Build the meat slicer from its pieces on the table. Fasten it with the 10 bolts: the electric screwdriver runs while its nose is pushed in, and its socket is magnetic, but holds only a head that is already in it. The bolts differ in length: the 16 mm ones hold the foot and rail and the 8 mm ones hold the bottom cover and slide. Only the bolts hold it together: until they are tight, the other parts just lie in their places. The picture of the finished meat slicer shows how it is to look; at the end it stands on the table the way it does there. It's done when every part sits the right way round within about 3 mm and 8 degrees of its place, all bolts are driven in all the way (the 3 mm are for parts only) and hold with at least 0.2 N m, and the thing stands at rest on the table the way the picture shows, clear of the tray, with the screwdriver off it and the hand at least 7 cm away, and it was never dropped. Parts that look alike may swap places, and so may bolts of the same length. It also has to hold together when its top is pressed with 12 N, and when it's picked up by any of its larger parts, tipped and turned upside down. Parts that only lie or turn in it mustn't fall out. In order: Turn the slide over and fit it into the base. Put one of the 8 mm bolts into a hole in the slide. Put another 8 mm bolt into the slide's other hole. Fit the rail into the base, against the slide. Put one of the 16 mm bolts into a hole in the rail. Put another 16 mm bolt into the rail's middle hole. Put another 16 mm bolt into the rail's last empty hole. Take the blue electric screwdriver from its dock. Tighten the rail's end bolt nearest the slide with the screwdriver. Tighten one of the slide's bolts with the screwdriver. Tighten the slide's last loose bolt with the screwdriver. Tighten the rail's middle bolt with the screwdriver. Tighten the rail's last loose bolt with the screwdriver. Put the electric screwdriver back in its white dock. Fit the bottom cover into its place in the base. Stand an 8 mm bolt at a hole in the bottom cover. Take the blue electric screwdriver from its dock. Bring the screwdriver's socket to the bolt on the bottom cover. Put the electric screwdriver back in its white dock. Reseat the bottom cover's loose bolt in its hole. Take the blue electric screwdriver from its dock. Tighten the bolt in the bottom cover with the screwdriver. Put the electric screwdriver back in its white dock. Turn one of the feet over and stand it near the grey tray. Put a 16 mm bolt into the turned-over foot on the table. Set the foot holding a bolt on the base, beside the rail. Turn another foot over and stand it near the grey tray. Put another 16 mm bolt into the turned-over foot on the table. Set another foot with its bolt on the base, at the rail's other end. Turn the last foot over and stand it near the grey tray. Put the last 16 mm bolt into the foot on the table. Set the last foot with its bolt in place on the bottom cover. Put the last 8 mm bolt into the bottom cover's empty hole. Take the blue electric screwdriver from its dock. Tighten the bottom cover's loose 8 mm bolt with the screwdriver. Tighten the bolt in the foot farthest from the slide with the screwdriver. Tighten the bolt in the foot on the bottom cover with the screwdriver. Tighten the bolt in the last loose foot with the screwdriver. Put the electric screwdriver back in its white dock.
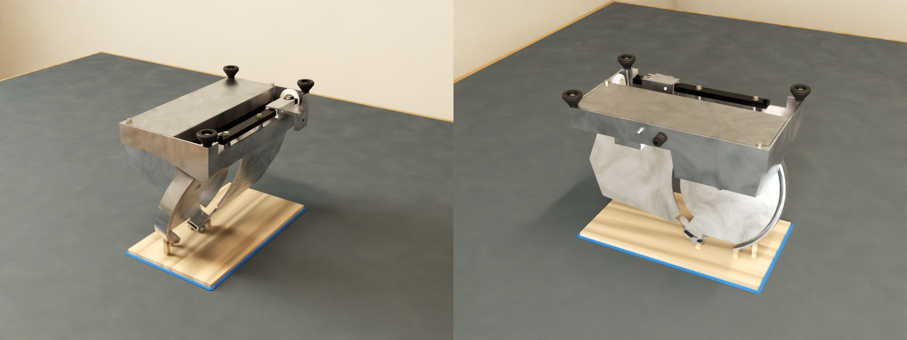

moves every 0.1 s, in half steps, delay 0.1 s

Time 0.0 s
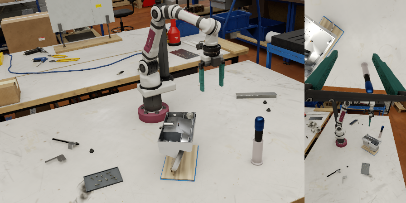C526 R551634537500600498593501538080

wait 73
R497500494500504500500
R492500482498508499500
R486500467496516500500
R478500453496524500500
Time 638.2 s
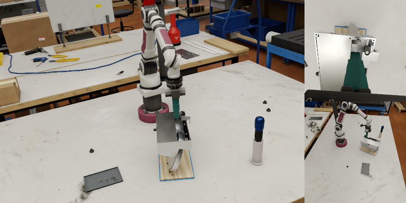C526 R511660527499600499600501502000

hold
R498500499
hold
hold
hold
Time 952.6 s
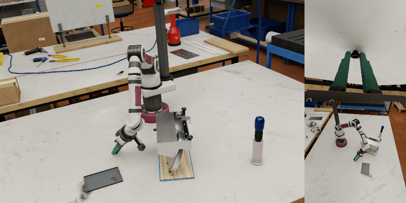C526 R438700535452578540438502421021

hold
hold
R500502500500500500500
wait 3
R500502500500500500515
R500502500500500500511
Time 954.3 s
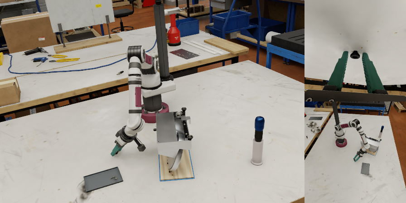C526 R438700535451578540438501421032

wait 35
R501500498
R504496497
R506492497
R508486493
R509478491
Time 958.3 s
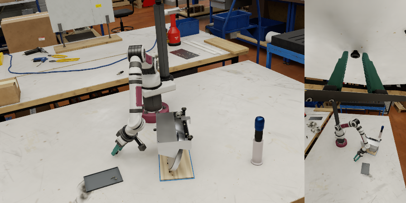C526 R439699534451578540438502421032

R509466491
R508452493496502500500
R504436497492504498500
R505422503489506494500
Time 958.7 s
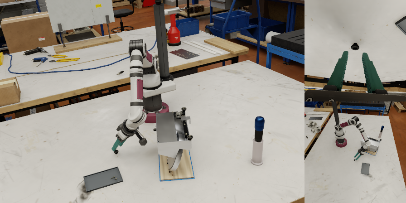C526 R441688533452580537437499422032

R509412505487508491500
R516412504483510486500
R527418501479510479494
R540428497481508473500
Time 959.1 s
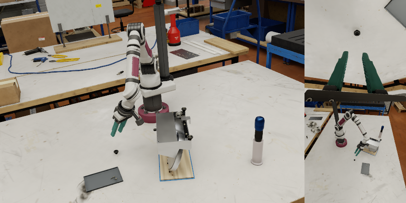C526 R445670533464589528433496426032

R551438494482508470500
R556448490483506468500
R560456487482502467500
R562462486483500465500
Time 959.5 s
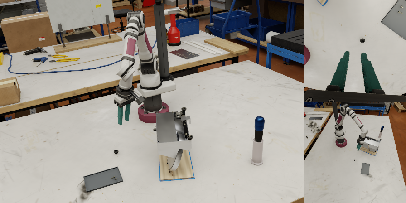C526 R457659531486598516430502429026

R563466485483498465500
R564466483483498465500
R565466481484496464500
R565466481482496463500
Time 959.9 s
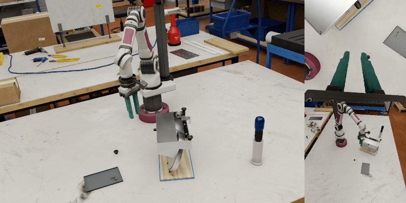C526 R469652529507600506432509427026

R567468482481496464500
R567466482480496466500
R563466480480496466500
R562466479480496466500
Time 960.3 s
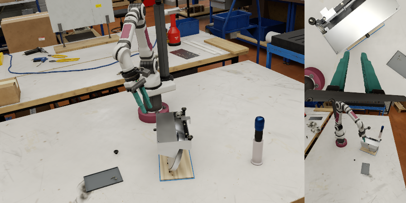C526 R483645525531595493438515423026

R560464478478496465500
R556462478478496465500
R554460477478498465500
R550460475477500467500
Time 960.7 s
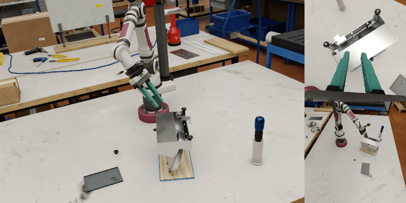C526 R498637520556580479444517419026

R543460476476502469500
R537460475476504469500
R532460472476508469500
R525462471475510470500
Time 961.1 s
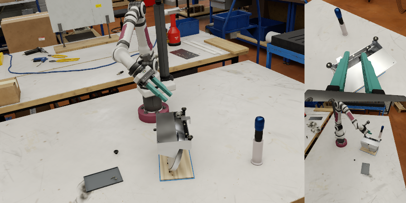C526 R506629515570564467446516417026

R517466468477512471500
R507470467479516472500
R499474465478520474500
R490482465479522477500
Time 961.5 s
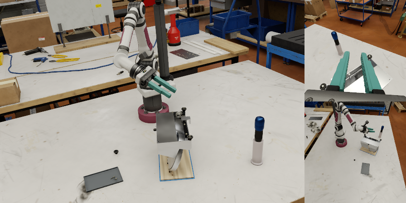C526 R509622507576539448440514422026

R479490463482526479500
R468500462485528482500
R460508460485532485500
R451520461489534487500
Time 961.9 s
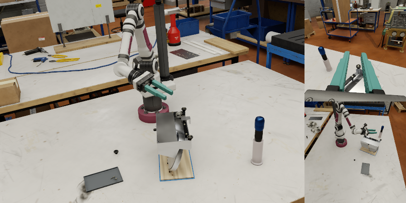C526 R505621499570523432429514431026

R442534464494536490500
R435546469499538493500
R432558474502538496500
R429568479504538500500
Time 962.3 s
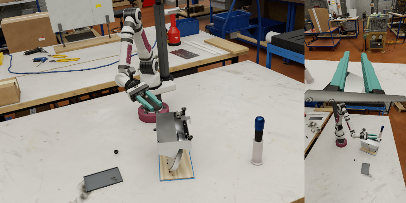C526 R490630490548516414413518455026

R428576485508538502500
R428582490510536503500
R427588496513536505500
R430590502514534508500
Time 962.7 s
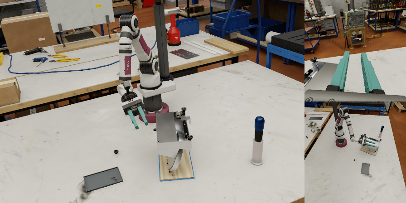C526 R474648488524522405404518480026

R432590508516532509500
R436590513518530508500
R437592518520528509500
R439592523521528512500
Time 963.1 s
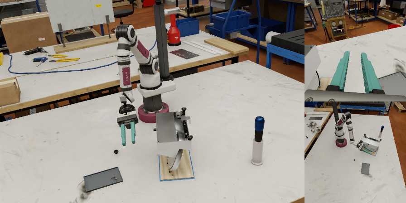C526 R461665490504532406401513501026

R440592526520526513500
R445590525519524511500
R454584518518520510500
R467574509514514508500
